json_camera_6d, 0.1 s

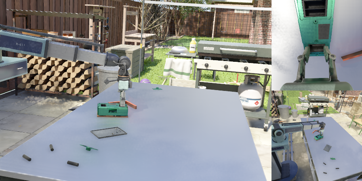R -75 71 1820, -5 97 22, -11 -23 97, 43. Base. Camera 555, 5 -97 -23
{"arm": {"position": [-0.075, 0.071, 1.820], "rotation": [-0.992, -0.027, -0.122, -0.113, -0.229, 0.967], "gripper": 0.043}, "base": [0.000, 0.000, 0.000]}

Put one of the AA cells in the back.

{"arm": {"position": [-0.074, 0.065, 1.817], "rotation": [-0.992, -0.026, -0.122, -0.113, -0.229, 0.967], "gripper": 0.038}, "base": [0.000, 0.000, 0.000]}
